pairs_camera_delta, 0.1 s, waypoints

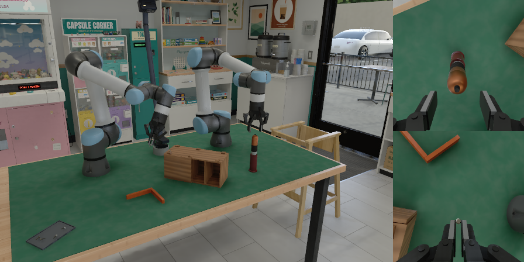R -230 50 1590, -32 95 2, -95 -32 4, 6. L 313 -16 1645, 0 95 31, -98 6 -18, 55. Camera 758, 0 -95 -32

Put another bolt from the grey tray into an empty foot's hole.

R: position x=+55 y=-19 z=+32 rotation rx=-5.5 ry=+12.6 rz=+0.6 grip=-2 | L: position x=+0 y=+0 z=+0 rotation rx=+0.1 ry=-0.3 rz=+0.9
